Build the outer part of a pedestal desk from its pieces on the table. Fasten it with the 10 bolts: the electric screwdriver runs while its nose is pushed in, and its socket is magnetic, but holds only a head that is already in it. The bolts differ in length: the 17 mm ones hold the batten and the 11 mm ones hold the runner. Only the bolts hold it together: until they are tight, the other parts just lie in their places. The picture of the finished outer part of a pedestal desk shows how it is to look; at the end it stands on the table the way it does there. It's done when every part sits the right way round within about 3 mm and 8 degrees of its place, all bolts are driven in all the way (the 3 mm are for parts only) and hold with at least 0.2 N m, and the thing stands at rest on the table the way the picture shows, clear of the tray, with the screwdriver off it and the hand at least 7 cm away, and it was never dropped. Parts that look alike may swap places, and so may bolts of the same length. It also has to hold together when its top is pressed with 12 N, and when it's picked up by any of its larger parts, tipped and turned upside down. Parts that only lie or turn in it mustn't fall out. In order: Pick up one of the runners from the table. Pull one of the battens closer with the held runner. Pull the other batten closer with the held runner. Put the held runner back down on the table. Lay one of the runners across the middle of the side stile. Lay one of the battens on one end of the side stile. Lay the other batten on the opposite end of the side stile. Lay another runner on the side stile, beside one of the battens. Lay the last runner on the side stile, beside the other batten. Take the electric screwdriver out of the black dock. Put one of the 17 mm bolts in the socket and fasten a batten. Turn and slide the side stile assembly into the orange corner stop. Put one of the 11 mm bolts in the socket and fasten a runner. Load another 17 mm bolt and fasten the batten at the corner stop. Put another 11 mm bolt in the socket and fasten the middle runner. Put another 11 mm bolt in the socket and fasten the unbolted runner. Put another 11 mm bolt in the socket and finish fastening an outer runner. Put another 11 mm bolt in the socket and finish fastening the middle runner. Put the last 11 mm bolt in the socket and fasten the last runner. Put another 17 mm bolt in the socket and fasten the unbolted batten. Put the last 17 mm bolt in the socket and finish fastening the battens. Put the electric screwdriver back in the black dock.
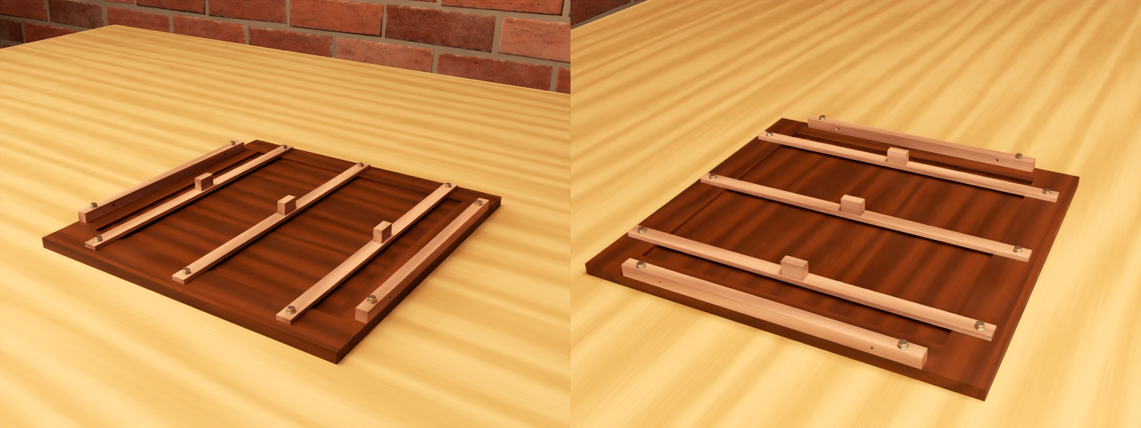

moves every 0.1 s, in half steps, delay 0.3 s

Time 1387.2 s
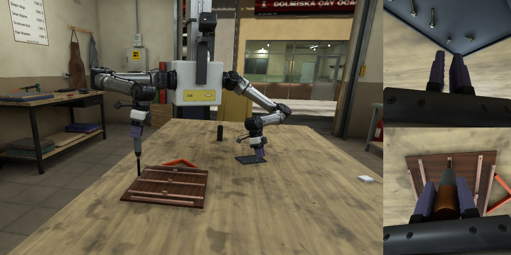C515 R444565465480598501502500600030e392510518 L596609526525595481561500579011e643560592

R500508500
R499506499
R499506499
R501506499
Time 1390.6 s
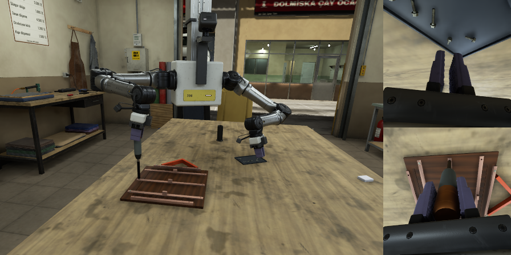C515 R444567465479598501502500600030e393511518 L596609526525595481561500579011e643560592

R505500497
R506500500
R496500504
R496500502
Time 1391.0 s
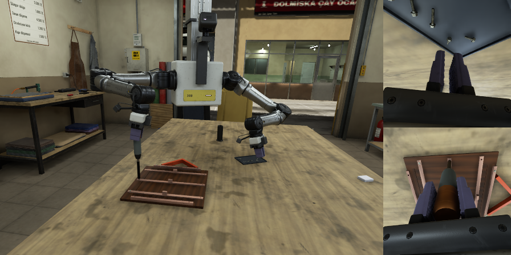C515 R444567465480598501502500600030e392512518 L596609526525595481561500579011e643560592

R502500494
R505500494
R500500500
hold
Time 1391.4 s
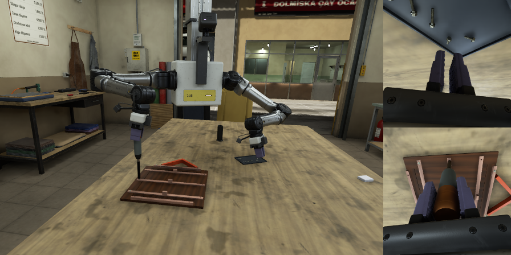C515 R444567465480598501502499600030e392512518 L596609526525595481561500579011e643560592

hold
hold
hold
Re499562504
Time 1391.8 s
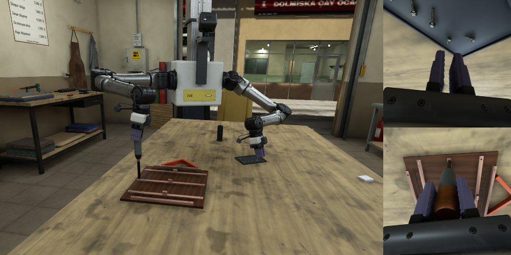C515 R444567465480598501502500600030e392512518 L596609526525595481561500579011e643560592

hold
hold
R500496500
hold
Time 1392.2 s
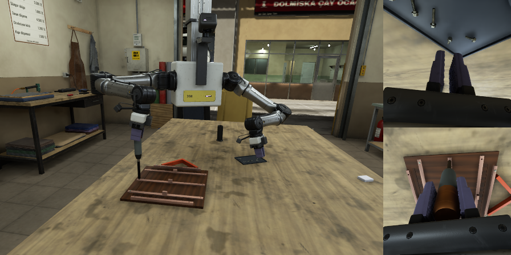C515 R444567465480598501502499600030e392520518 L596609526525595481561500579011e644562591

hold
R500500500
hold
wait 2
R500502500
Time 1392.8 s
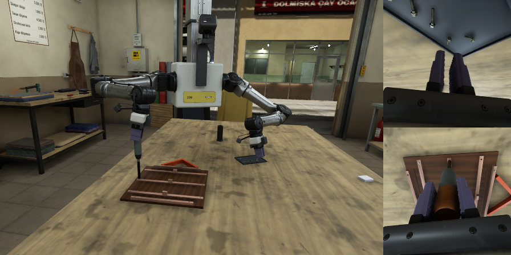C515 R444567465480598501502500600030e392520518 L596609526525595481561500579011e644562591

R500506500
R501510501
R501510501
hold
R500508500
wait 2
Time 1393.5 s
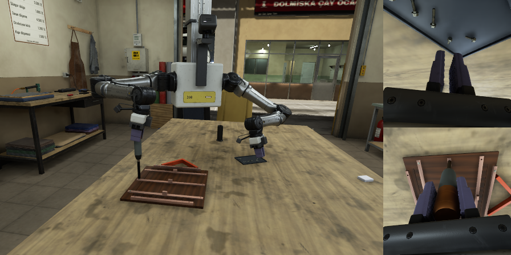C515 R444568465480598501502500600030e392520518 L596609526525595481561500579011e644562591

hold
R500508503
hold
hold
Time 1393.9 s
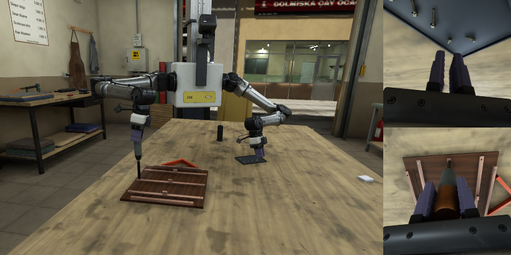C515 R444568465480598501502499600030e392520518 L596609526525595481561500579011e644562591

hold
hold
R500508500
hold
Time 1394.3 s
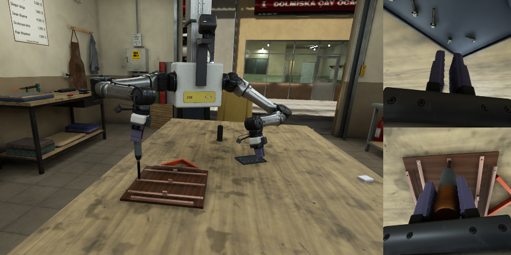C515 R444568465480598501502500600030e392520518 L596609526525595481561500579011e644562591

hold
hold
hold
hold
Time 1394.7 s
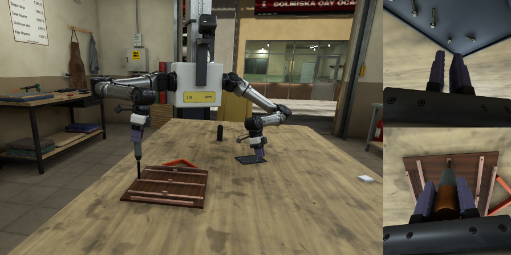C515 R444568465480598501502499600030e392520518 L596609526525595481561500579011e644562591

hold
hold
R501508501
hold
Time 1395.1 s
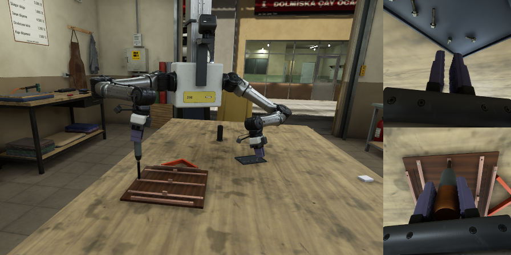C515 R444568465480598501502499600030e392520518 L596609526525595481561500579011e644562591

hold
hold
hold
R499508501
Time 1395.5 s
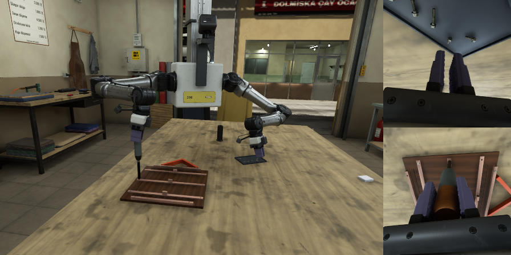C515 R444569465480598501502499600030e392520518 L596609526525595481561500579011e644562591

hold
hold
hold
R501508501
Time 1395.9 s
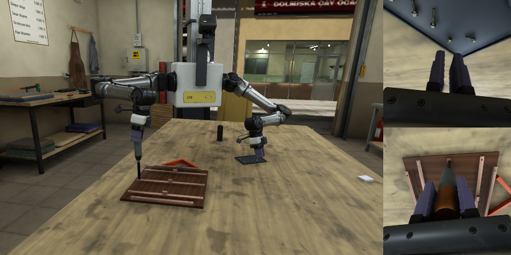C515 R444569465480598501502500600030e392520518 L596609526525595481561500579011e644562591

hold
hold
hold
hold
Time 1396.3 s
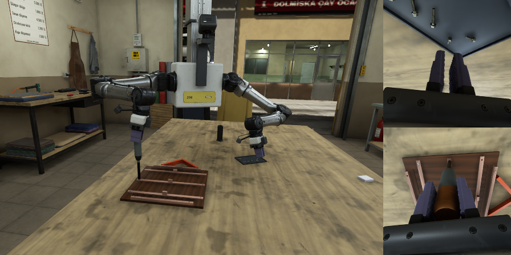C515 R444569465480598501502500600030e392520518 L596609526525595481561500579011e644562591

hold
R500508500
hold
hold
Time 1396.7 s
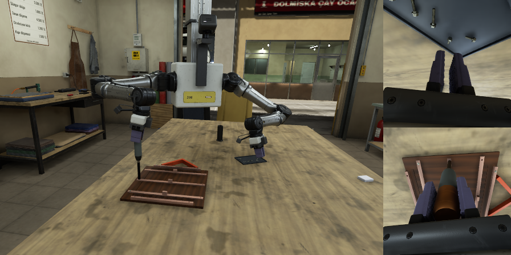C515 R444569465480598501502500600030e392520518 L596609526525595481561500579011e644562591

hold
hold
R500508503
hold
